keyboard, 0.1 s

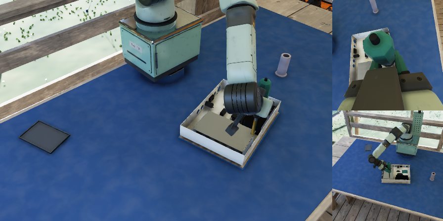R 275 643 718, 44 66 61, 82 -1 -58, 38. Camera 830, 0 68 74, 100 0 0

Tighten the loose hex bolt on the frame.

> a17 r1 w4 e4 x38
